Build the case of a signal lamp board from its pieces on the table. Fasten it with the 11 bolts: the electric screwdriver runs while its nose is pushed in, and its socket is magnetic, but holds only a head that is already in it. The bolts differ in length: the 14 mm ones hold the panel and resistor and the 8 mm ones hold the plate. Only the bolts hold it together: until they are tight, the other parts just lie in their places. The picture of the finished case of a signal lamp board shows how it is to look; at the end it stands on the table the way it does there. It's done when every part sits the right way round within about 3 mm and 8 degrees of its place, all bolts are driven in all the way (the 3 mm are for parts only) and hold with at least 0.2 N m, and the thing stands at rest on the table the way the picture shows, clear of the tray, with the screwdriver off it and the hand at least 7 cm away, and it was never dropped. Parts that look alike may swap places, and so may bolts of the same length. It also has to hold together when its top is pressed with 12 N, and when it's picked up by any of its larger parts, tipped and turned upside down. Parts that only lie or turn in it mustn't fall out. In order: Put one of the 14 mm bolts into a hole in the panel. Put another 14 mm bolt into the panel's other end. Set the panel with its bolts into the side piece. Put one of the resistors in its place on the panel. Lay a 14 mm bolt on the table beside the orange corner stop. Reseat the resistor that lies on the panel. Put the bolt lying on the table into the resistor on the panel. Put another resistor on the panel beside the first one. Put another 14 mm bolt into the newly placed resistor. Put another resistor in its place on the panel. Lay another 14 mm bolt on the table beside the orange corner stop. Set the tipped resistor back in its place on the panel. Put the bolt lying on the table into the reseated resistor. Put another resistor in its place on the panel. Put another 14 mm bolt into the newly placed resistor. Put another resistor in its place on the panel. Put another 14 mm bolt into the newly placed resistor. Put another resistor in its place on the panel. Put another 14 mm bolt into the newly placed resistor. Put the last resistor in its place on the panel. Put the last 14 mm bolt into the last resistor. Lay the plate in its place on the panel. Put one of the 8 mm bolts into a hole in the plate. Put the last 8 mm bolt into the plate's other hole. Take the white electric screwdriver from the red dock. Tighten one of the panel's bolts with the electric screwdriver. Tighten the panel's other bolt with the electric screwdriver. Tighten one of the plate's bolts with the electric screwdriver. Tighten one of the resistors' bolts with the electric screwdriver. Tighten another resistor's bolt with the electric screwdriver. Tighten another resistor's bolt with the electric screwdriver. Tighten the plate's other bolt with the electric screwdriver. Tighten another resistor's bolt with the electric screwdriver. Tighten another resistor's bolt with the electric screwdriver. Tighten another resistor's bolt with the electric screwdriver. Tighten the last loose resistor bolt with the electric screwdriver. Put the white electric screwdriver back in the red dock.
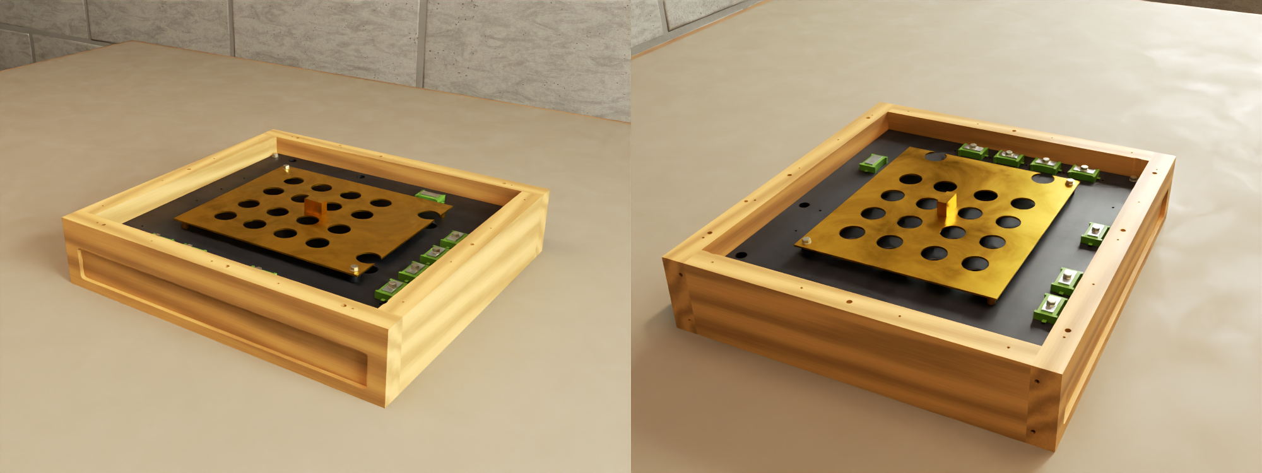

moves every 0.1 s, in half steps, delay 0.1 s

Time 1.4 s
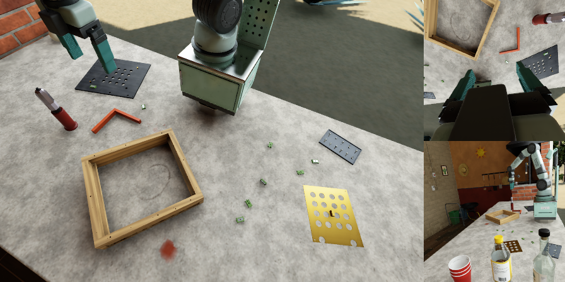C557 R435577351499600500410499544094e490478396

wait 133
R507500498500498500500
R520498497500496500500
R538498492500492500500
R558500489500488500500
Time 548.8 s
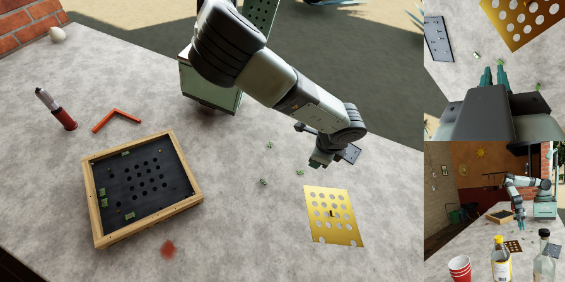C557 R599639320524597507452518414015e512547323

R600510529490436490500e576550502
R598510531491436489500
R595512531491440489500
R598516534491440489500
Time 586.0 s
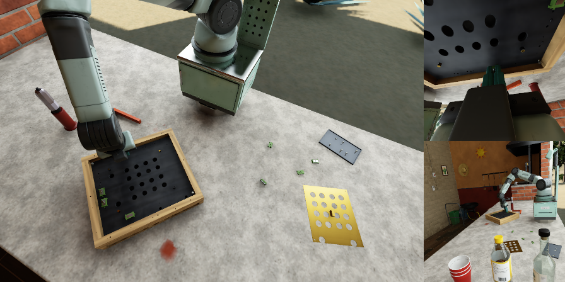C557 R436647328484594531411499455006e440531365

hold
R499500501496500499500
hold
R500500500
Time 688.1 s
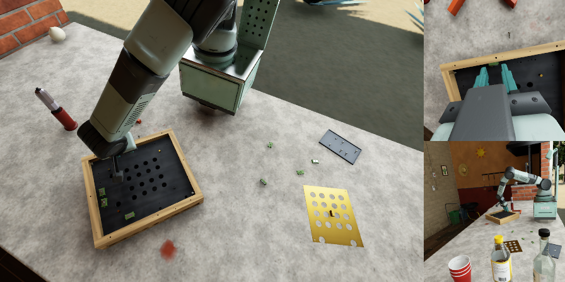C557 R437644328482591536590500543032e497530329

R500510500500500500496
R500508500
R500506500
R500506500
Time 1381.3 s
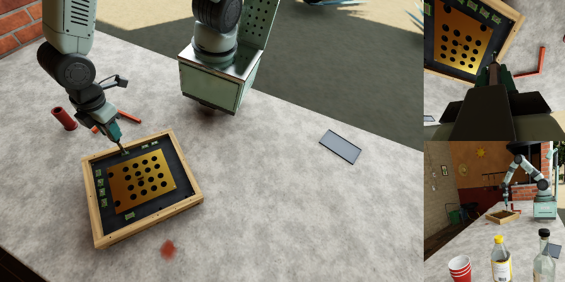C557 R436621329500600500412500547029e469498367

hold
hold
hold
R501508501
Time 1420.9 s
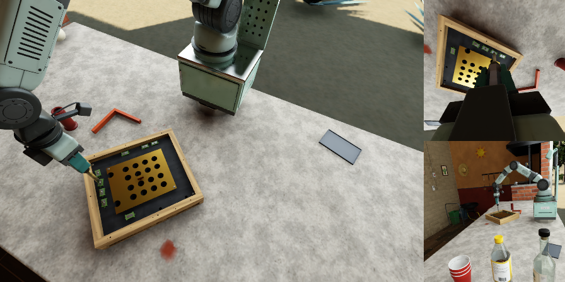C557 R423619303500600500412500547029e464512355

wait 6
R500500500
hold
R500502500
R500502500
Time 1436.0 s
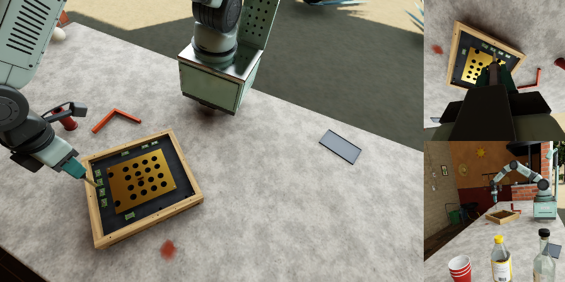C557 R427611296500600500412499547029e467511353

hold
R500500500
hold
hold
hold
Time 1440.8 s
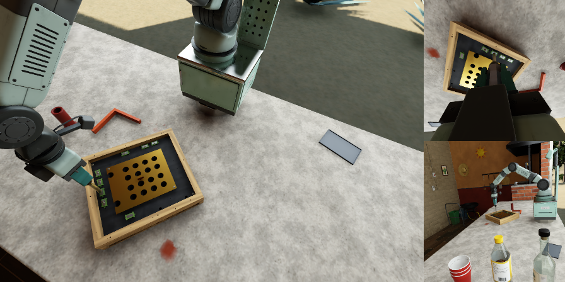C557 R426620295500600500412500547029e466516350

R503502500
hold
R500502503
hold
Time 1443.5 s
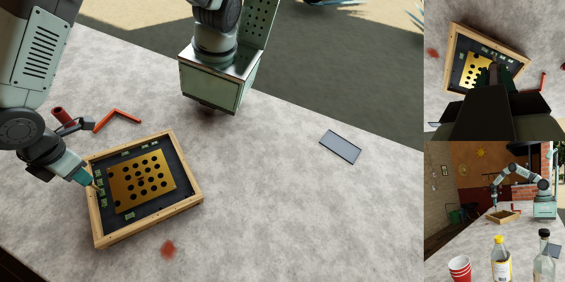C557 R427621295500600500412500547029e465516350

R500510500
hold
hold
hold
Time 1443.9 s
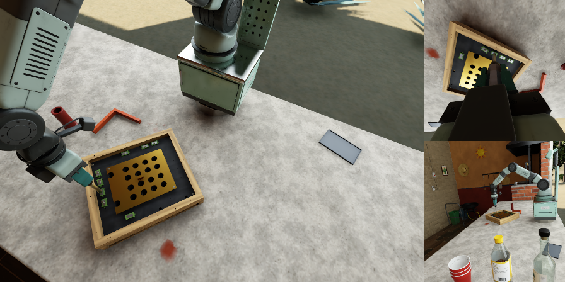C557 R427621295500600500412500547029e465516350

R500510500
hold
hold
hold
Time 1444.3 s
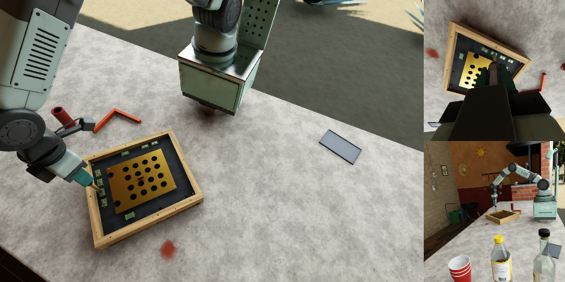C557 R427621295500600500412500547029e465517350

hold
R501510501
hold
hold
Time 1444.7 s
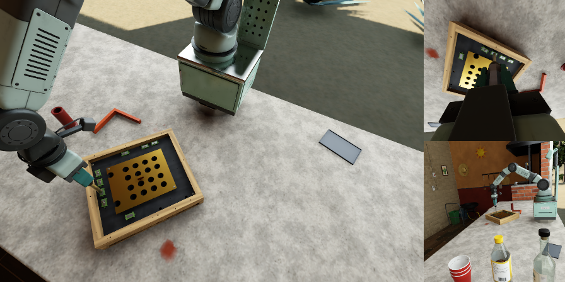C557 R427621295500600500412500547029e465517350

R500510500
hold
hold
hold
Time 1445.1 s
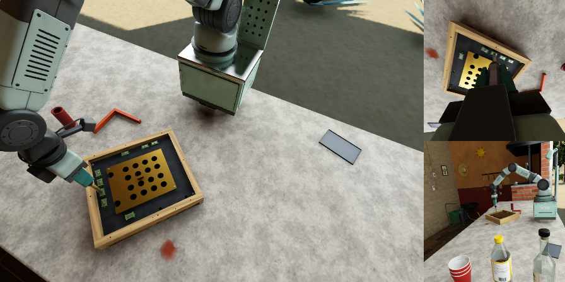C557 R427621295500600500412500547029e465517349

hold
hold
R500510500
hold
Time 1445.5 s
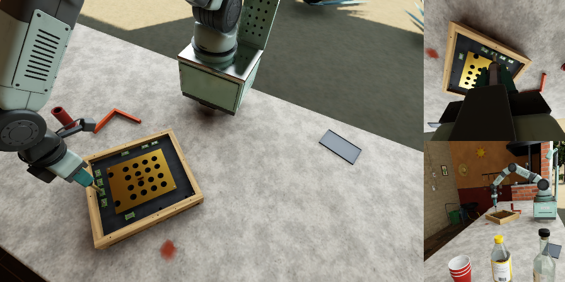C557 R427622295500600500412500547029e465517349

hold
hold
R500510500
hold
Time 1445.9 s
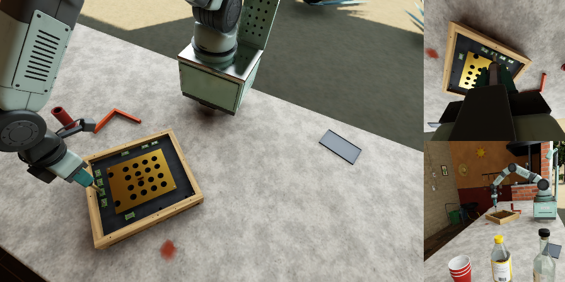C557 R427622295500600500412500547029e465517349

hold
R501510501
hold
hold
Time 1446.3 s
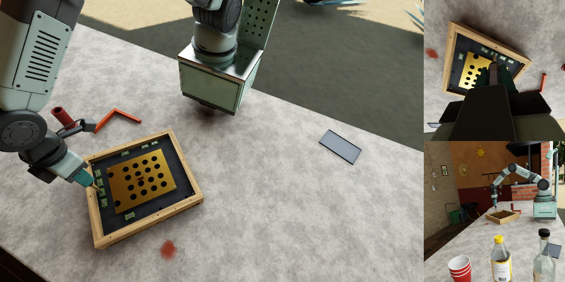C557 R427622295500600500412500547029e465517349

hold
R500510500
hold
hold
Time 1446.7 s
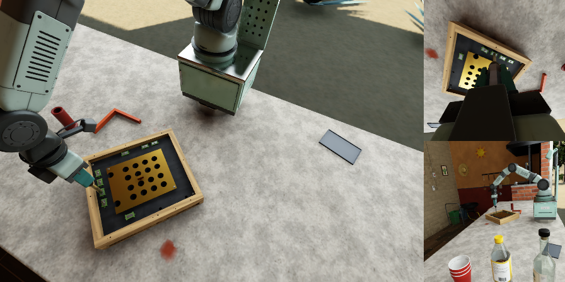C557 R427622295500600500412500547029e465517349

hold
hold
R500510500
hold
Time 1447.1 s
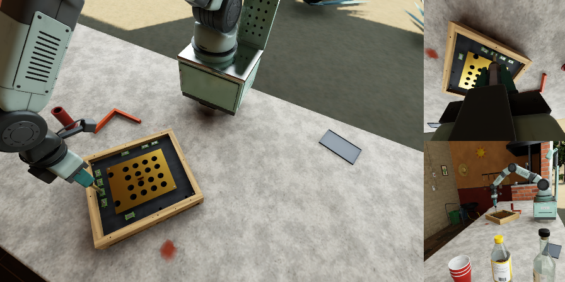C557 R427622295500600500412500547029e465517349

hold
hold
hold
hold
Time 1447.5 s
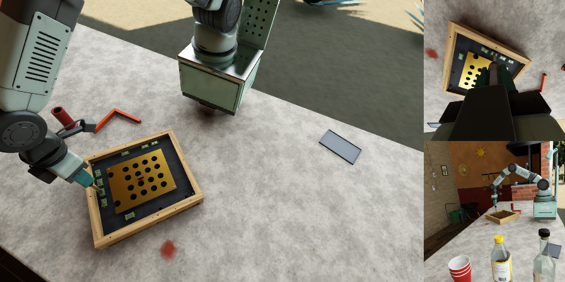C557 R427622295500600500412500547029e465517349

hold
hold
R500510500
hold
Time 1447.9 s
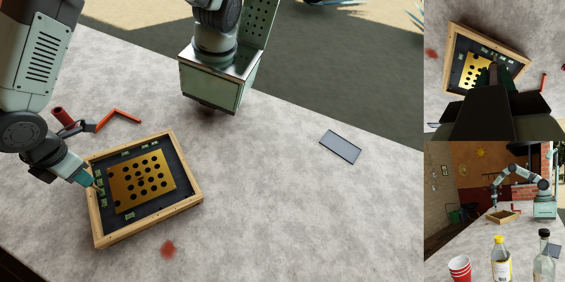C557 R427622295500600501412500547029e465517349

hold
hold
R501508501
R501502501
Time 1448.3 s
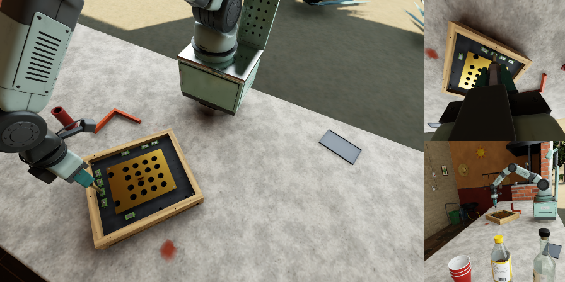C557 R427622295500600500412500547029e465517349

R500496500
R500490500
R500480500
R500456497
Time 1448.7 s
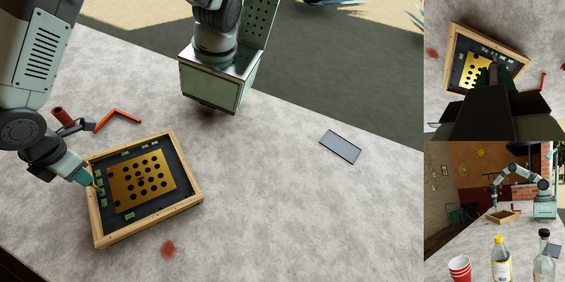C557 R427621295499600500412500547029e465516350

R504444490
R514452471
R520468459
R516492469
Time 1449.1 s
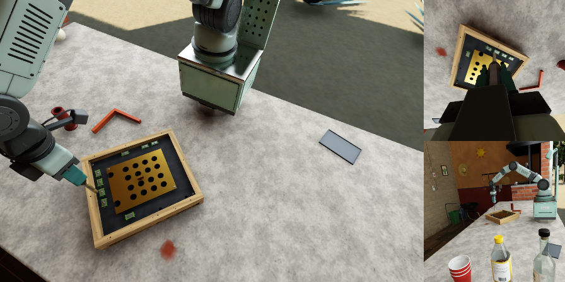C557 R429611290500600500412500547029e468513351

R508512486
R504512493
R503506497
hold
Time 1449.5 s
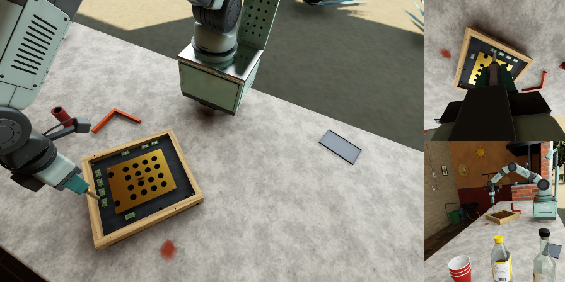C557 R430612287499600500412499547029e469515348

hold
hold
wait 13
R500504500
R500508500
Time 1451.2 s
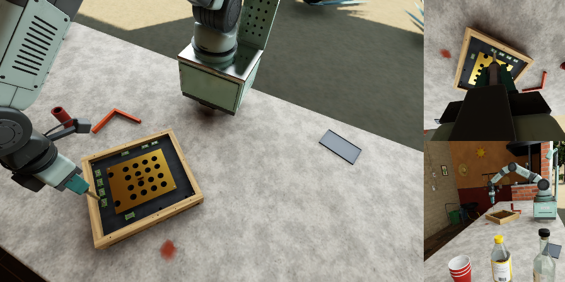C557 R430613287500600500412500547029e469515348

R500510500
R499508499
R499508499
R500508500
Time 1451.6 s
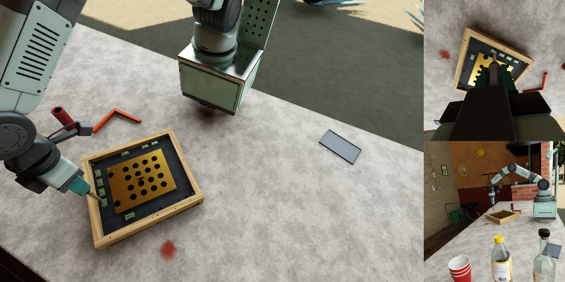C557 R430615287500600500412500547029e469516347

R500508500
R501508499
R501508499
R500506500
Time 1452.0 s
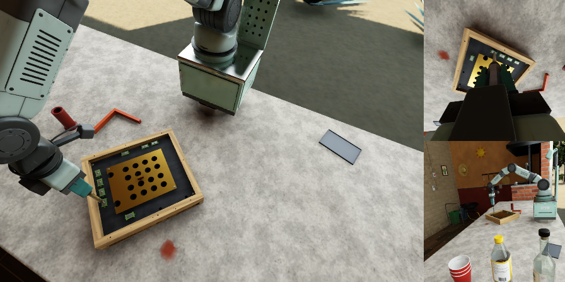C557 R430617287500600500412500547029e468518347

R500504500
R500504500
R500504500
R500502500
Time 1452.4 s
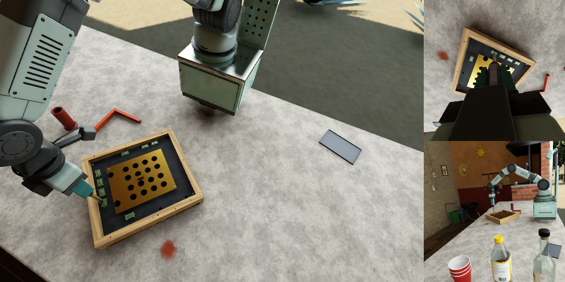C557 R430618287500600500412500547029e468518346

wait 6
R500500500
hold
R501502501
R500502500
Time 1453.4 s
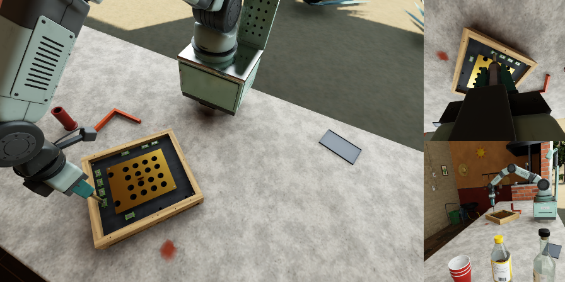C557 R430619287500600500412500547029e468519346

R500502500
hold
R499500501
R499500501
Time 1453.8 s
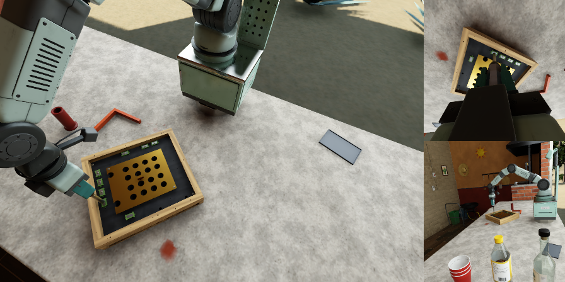C557 R431620287500600500412500547029e468519346

hold
R500502500
hold
R499504499
R500502500
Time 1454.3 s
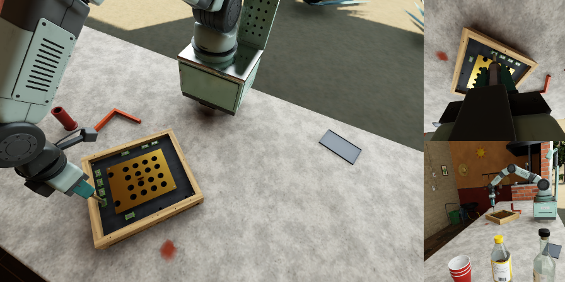C557 R430620287500600500412500547029e468519346

R501502499
R503502500
R501500501
hold
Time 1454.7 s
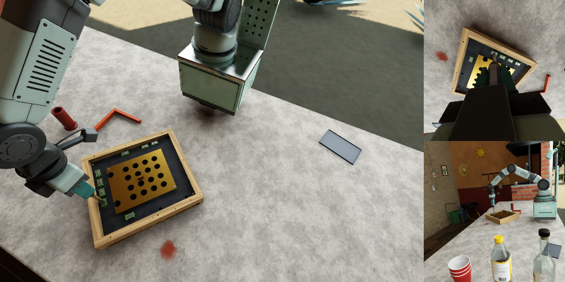C557 R431620287499600500412499547029e468519346

hold
hold
hold
R500500500
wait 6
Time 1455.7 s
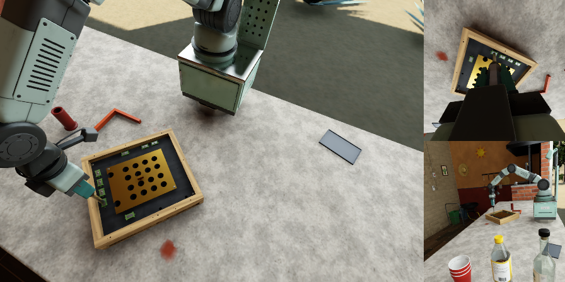C557 R431620287499600500412499547029e468519346

hold
R500502500
R500506500
R500508500
R500508500
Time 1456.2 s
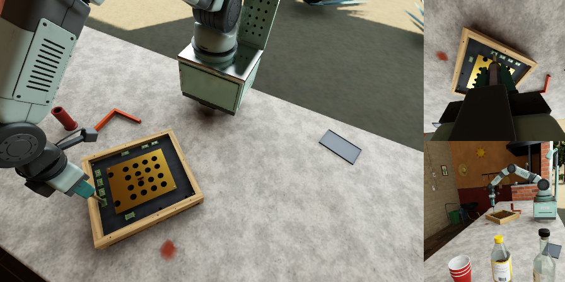C557 R431620287499600500412500547029e468519346

R500508500
R500508500
R500508500
R500510500
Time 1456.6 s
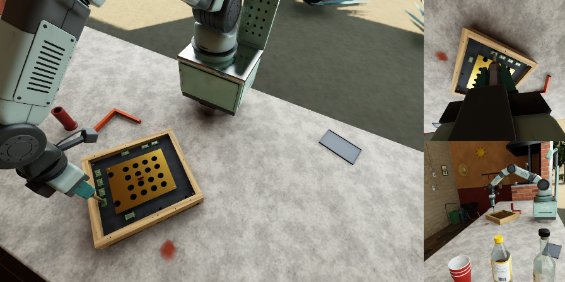C557 R430620287500600500412500547029e468519346

hold
hold
hold
R501510501
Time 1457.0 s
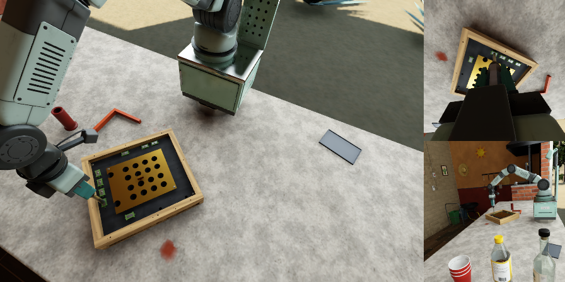C557 R430621287500600500412500547029e468520346

hold
hold
hold
R500510500
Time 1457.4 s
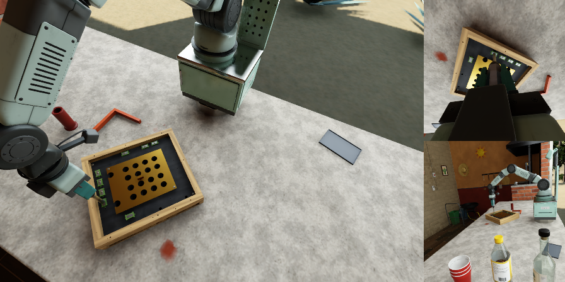C557 R431621287499600500412499547029e468520346

hold
hold
hold
hold
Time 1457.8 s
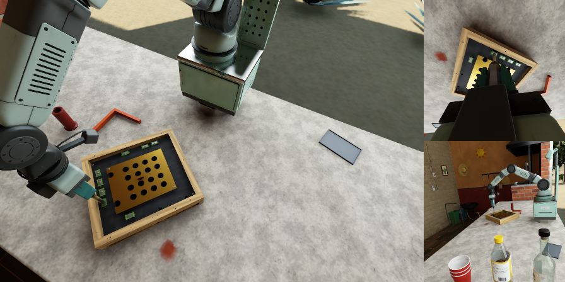C557 R430621287500600500412499547029e468520346

R500510500
hold
hold
hold
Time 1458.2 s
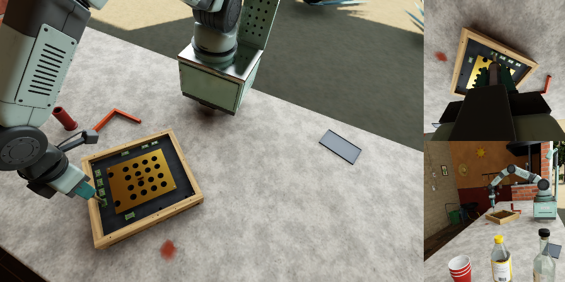C557 R430621287500600500412500547029e467520345

R501510501
hold
hold
hold
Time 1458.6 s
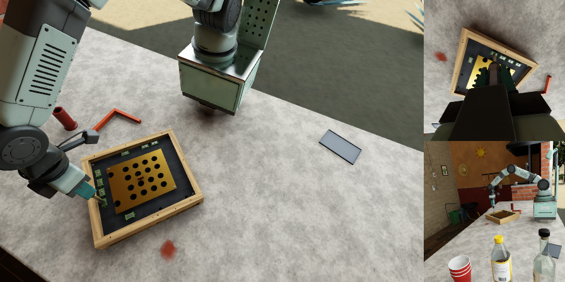C557 R430622287499600500412499547029e468520346

hold
R500510500
hold
hold
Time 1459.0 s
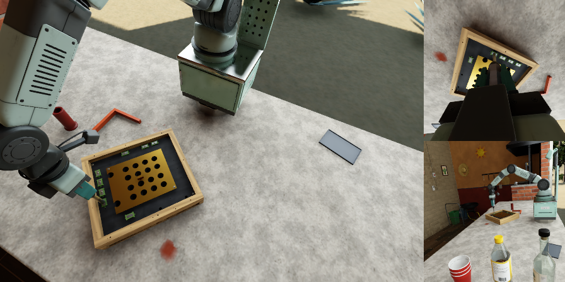C557 R430622287500600500412499547029e468520345

hold
hold
R501510501
hold
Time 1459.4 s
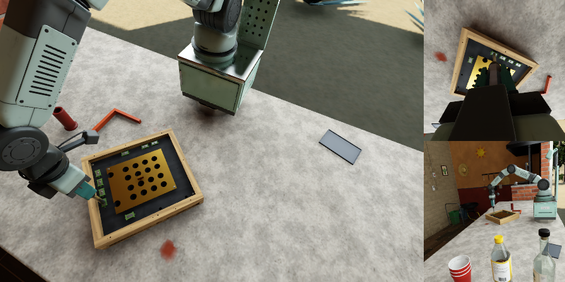C557 R430622287500600500412500547029e467520345

hold
R500510500
hold
hold
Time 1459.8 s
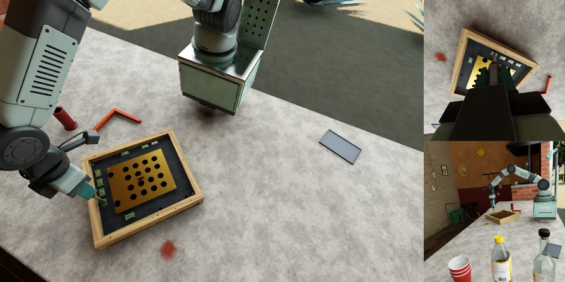C557 R430622287500600500412499547029e467520345

hold
hold
hold
hold
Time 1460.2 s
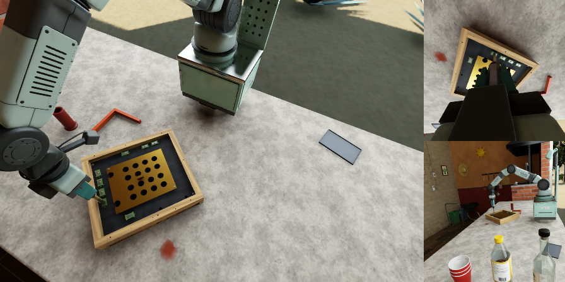C557 R430622287500600500412500547029e467520345

hold
R500510500
hold
hold
